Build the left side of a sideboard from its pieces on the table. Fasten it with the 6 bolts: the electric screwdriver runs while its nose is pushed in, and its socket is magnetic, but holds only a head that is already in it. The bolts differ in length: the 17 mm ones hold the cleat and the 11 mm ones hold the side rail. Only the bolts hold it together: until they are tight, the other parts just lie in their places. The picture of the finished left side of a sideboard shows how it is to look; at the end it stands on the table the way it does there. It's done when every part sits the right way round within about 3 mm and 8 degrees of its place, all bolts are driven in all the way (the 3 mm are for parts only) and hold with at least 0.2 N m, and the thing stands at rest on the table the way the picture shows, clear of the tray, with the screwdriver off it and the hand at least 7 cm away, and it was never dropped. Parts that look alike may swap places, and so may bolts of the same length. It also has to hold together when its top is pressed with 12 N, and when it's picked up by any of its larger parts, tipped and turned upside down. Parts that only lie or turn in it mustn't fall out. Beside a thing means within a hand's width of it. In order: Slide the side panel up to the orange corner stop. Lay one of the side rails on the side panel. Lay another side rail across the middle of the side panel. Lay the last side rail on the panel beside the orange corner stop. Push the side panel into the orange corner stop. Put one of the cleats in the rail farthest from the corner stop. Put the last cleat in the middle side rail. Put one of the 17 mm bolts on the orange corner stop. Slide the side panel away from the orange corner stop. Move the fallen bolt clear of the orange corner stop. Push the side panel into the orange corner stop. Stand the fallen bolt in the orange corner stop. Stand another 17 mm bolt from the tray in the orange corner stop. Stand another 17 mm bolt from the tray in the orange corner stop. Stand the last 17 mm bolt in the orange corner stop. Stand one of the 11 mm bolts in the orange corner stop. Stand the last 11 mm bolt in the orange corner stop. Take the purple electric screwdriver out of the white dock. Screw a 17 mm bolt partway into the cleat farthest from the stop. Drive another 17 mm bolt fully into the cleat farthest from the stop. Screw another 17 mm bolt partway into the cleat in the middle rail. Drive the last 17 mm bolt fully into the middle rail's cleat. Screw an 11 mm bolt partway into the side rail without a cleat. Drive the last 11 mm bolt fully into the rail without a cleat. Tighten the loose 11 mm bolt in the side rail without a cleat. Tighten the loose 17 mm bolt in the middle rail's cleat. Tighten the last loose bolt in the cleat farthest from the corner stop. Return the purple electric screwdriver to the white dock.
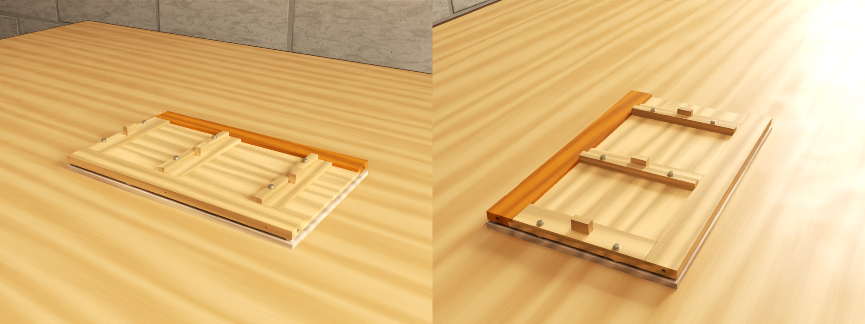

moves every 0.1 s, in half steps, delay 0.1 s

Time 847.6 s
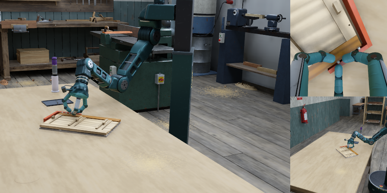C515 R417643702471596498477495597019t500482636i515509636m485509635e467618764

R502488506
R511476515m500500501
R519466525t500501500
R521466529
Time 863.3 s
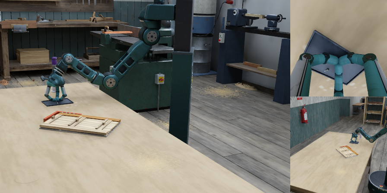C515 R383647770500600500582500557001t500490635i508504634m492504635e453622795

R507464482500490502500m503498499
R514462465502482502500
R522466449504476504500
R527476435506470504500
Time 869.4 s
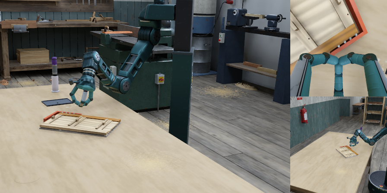C515 R424635706471596497477496597001t500490635i508504634m493504636e470620764

R479532483
R485530489
R494524496
R498516500
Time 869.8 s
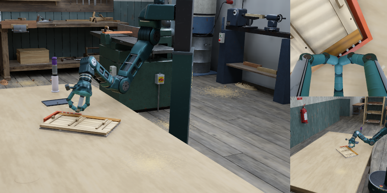C515 R421641703471596498477495597001t500490635i508504634m493504636e469619764

R500508500
hold
hold
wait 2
R500500500
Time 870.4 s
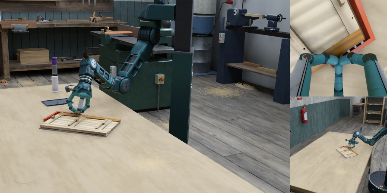C515 R420643703471596497477496597001t500490635i508504634m493504636e470620765

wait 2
Rm502498498
Rt500501499i499499499m501499499
Rt500499500i501500500m499500500
hold
Rt500498500i502501500m498501500
Rt500496500i503502500m496503500
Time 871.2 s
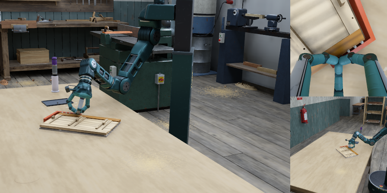C515 R420643703471596497477496597003t500489635i508505634m492505636e470620765

Ri503502501
Rt500497501i503502502m497502501
Rm498501501
hold
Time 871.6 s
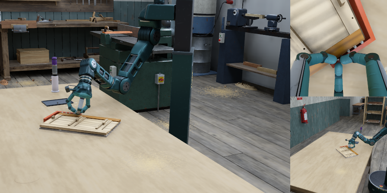C515 R420643703471596497477496597010t500486635i512507635m489507636e470620765

hold
R502494502m498501501
R502488502t500499500i501501500m497502501
R506476508i502501500
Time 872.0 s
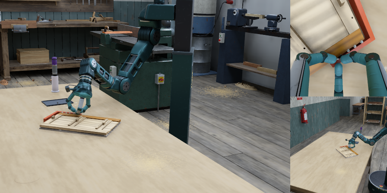C515 R421642704471596498477495597012t500485636i512507636m487507636e470620765

R515466517m499501500
R519466519t500498500i502501500
R517472517
R510482509m499500500
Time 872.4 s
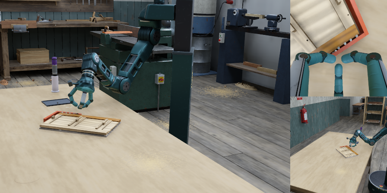C515 R424636707471596497477496597016t500483636i514508636m486508637e470620765

hold
hold
R500500500
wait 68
R498506496
R492514490
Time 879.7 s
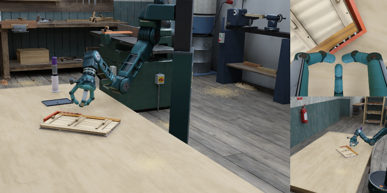C515 R424634707471596497477496597018t500483636i515509636m485509637e470620765

R485524483t500499501i501501501m499500500
R481532477
R483532481t500499500i501501500
R489526489
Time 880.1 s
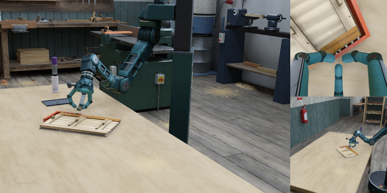C515 R422639704471596498477495597019t500482637i515509637m485509637e470620764

R496516494
R500510496
R500504494
R500504492
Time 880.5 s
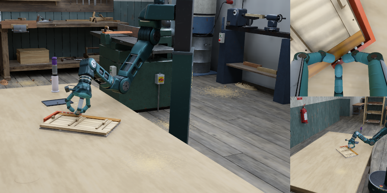C515 R420642702471596498477495597019t500482636i516509636m485509636e470620764

R498502492
hold
R500496500m498501501
R502490504m498501502
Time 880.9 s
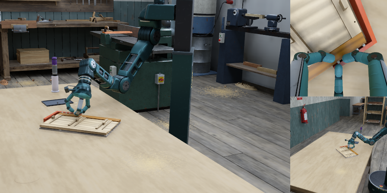C515 R420643701471596498477495597019t500482636i516509636m485509635e469619764

R509480512t500501500i499500500m500500501
R517468523
R521466529i498499499m502499498
R519470525i499500500m501500499
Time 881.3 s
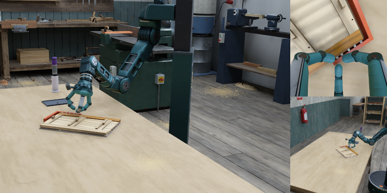C515 R422639703471596497477496597019t500482636i516509636m484509637e470619764

R513480515
Rm500500501
hold
R500500500
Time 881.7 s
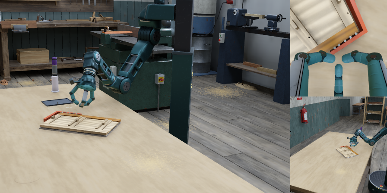C515 R425634707471596497477496597018t500482636i515509636m485509636e470620765

hold
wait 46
R496500504
R491500510500504498500
R481500521500510496500
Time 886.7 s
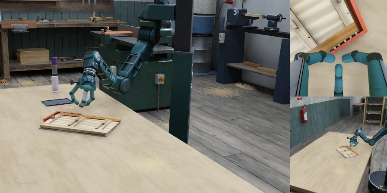C515 R425634707471596497477496597018t500483636i515509636m485509637e470620765

R468502536500518494500
R456502550500526492500
R451502560498532490500
R449500565498534490500
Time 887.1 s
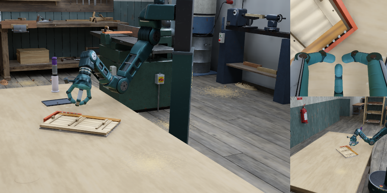C515 R419635714475597501489496599018t500483636i515509636m485509637e467620768

R451500568497536488500
R453500570497536488500
R457502570496534490500
R460502572496534490500
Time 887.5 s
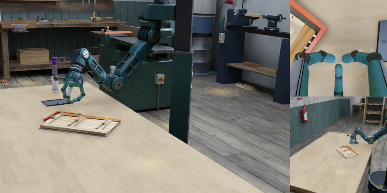C515 R408635728484599504514499599018t500483636i515509636m485509637e461620774

R462502574496536490500
R462500574496536490500
R466500574496534490500
R469500570496532490500
